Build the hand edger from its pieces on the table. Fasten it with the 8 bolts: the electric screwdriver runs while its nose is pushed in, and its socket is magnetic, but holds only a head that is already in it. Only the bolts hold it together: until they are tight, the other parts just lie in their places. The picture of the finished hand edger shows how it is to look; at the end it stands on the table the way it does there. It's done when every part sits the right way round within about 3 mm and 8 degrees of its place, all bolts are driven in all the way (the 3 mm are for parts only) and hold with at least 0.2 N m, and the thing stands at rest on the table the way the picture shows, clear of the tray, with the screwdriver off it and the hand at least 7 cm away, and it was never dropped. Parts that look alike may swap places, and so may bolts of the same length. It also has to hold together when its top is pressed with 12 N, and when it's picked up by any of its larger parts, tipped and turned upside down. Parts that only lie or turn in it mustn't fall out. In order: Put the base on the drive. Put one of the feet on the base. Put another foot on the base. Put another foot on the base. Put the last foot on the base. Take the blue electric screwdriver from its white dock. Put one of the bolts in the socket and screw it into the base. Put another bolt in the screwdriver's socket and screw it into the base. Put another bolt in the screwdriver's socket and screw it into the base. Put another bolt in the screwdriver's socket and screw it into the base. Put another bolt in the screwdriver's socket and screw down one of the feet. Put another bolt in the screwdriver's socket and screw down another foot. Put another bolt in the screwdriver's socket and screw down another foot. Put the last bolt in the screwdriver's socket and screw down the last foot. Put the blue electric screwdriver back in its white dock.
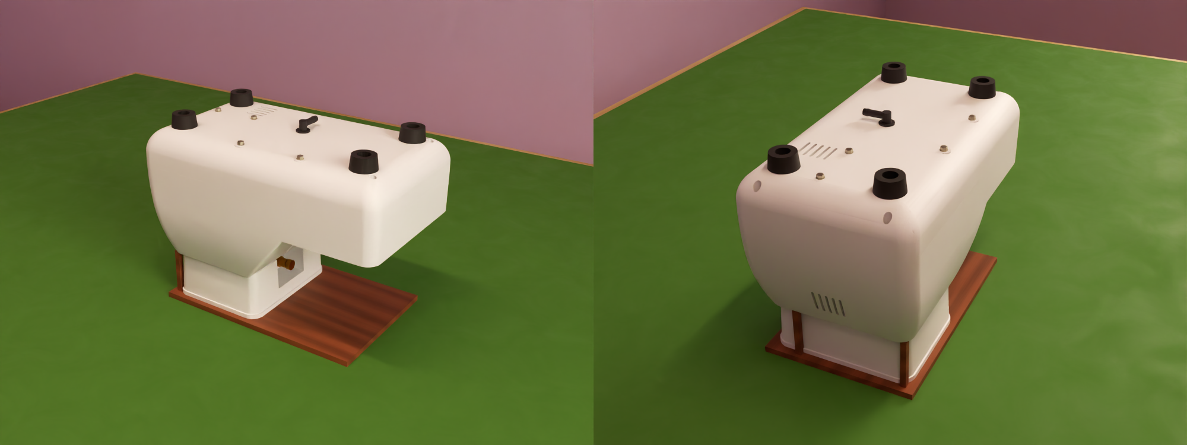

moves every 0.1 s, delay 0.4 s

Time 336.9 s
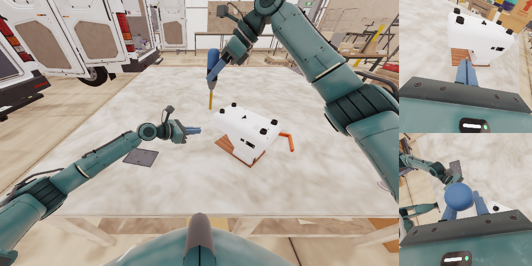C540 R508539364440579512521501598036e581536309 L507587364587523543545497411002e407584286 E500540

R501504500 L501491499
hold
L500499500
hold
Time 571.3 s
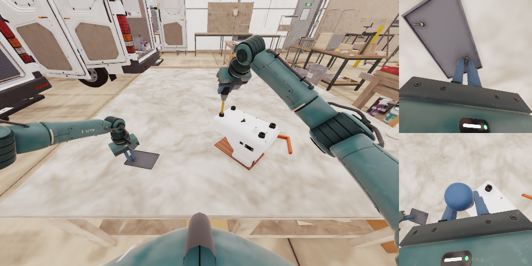C540 R528559392484578560597501524036e582550309 L416635358500600500427500432011e396547294 E500540

L501502501500500500500
hold
hold
hold
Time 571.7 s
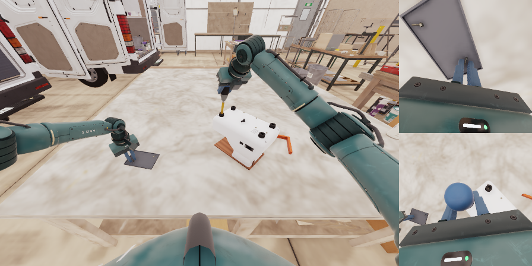C540 R528559392484578561597501524036e582550309 L416636358500600500427500432002e396547294 E500540

hold
hold
hold
hold
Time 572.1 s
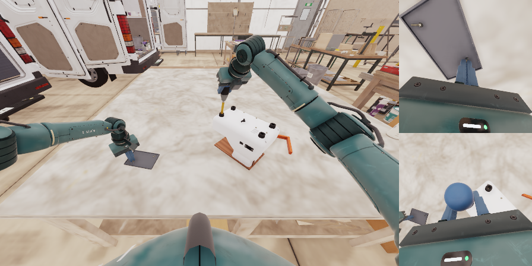C540 R528559392484578561597501524036e582550309 L416636358500600500427500432002e396547294 E500540

hold
hold
hold
hold
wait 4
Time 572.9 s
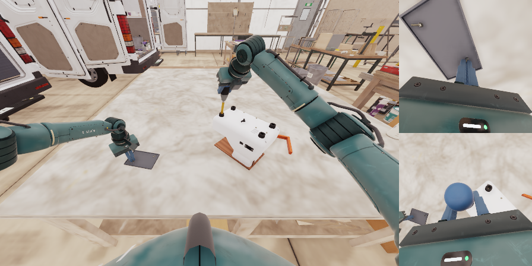C540 R528559392484578561597501524036e582550309 L416636358500600500427500432002e396547294 E500540

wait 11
L500500500
R500505501 L500497500
R500503501 L502489501499499498500
R500500501 L506480501497498495500
R500496500 L513475500496496492500
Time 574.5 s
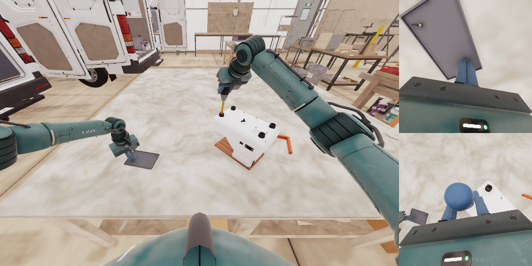C540 R528559392484578561597501524036e582550309 L416636358500600500427500432002e396547294 E500540

R499492500 L521472499494495488500
R498485498500499500500 L531473499493494486500
R497477495501498500500 L538478500492493485500
R495476491500498500500 L543482500492493484500e512501510
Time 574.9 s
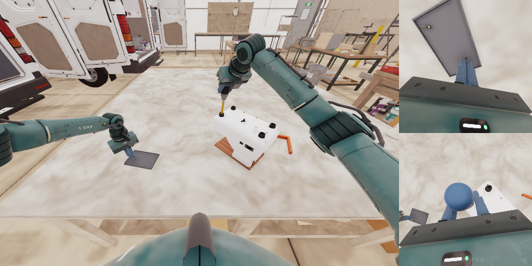C540 R528558392484578560597501524036e582549309 L419628358507600497429503429002e395545293 E500540

R493480490500497500500 L544486501492493484500
R491482488500497500500 L543487502492493485500
R490483485500497500500 L543487502493493484500
R487485483500496500500 L543488502493493484500
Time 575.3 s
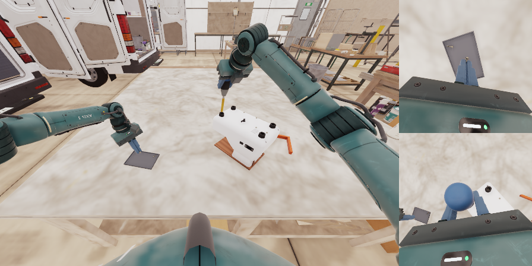C540 R527550390483578560596501526036e580545309 L434618358529595488438509422002e398544296 E500540

R485487482500496500500 L544489504492492484500
R484490481500496500500e500495500 L544491504492492485500
R484492480500496500500 L544491502493493484500
R485494480500496500500 L544490502493493484500
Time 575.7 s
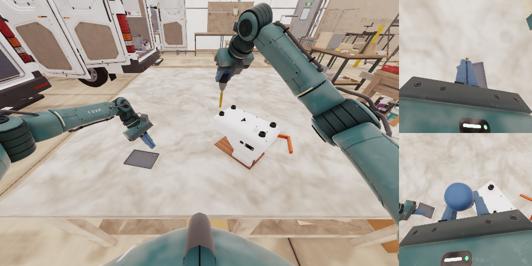C540 R523543384480579559595501531036e579542310 L453612359551584482449513415002e403547299 E500540

R484496480500496500500 L544490502493493484500
R486500482500497500500 L543489503492493485500e515511504
R488503484500497500500 L543487503492493485500
R491506487500497500500 L543484504493492485500
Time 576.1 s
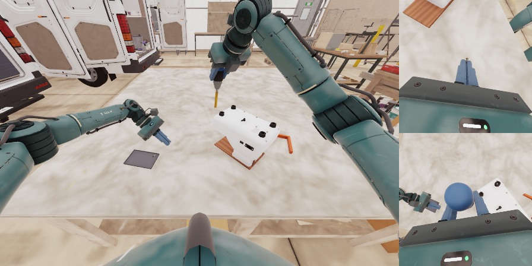C540 R516539376477578557593501537036e579541310 L472608360571567480461513409002e410553302 E500540

R493507490500498500500 L542484504493492484500
R494507493500498500500 L540480504493493484500
R496507495 L536478504493493485500
R498508497 L531475503493493486500
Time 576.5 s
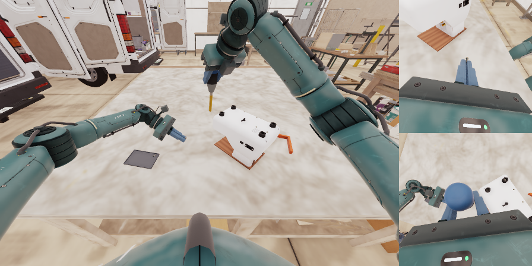C540 R511541369474578556591500541036e578543310 L490602361586548482474510404002e416558304 E500540

R500507499 L524473502493494487500
R500505499 L515474502495495489500
R500504499 L508478502497497492500
L503485501498498496500
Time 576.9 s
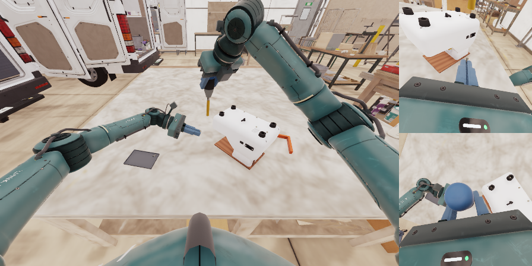C540 R509544367473579556590500543036e579545310 L506593363596525487486504401002e421563304 E500540

R500501500 L501491500
L500496500
hold
L500499500
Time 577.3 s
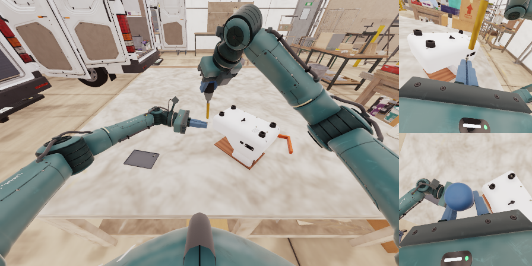C540 R509547366473579556591500543036e579547310 L510584364599513491491499400002e421564304 E500540

hold
hold
hold
hold
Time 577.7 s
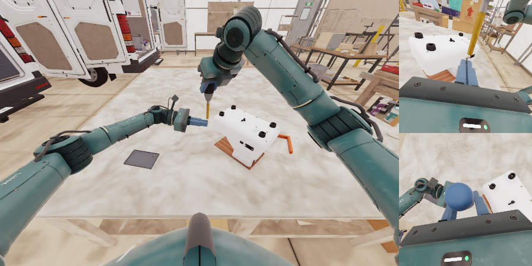C540 R509547366473579556590500543036e579547309 L510583364599513492492499400002e420564304 E500540

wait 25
L500499499
L500497498
L500496499e499495500
L500495500
L500495500
L500497500
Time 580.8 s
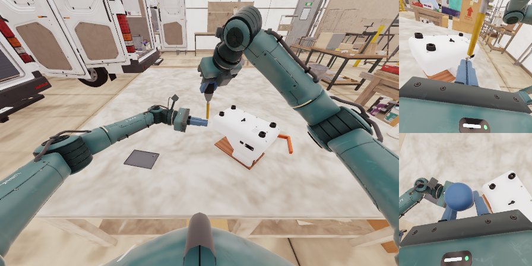C540 R509547366473579556590500543036e579547309 L511582364599513492492499400002e420563304 E500540

L499498500
L499498499
L500498498
L501498498
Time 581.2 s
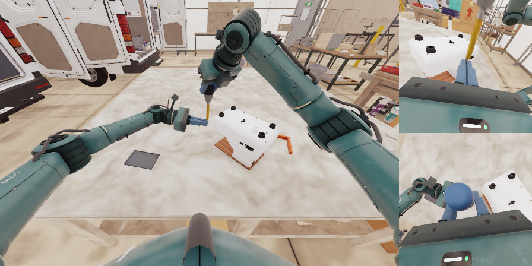C540 R509548366473579556590501543036e580548309 L510581364599513492492499400002e420563304 E500540

hold
L501498501
hold
L499498501
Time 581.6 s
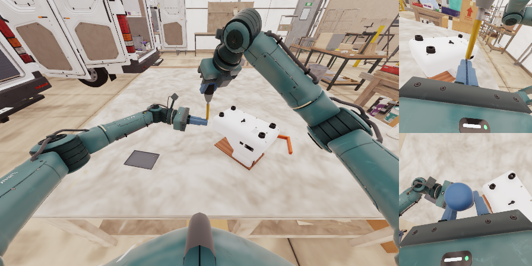C540 R509548366473579556590501543036e580548309 L510581363599514492492499400002e419562304 E500540

L499499500500500499500
hold
hold
hold
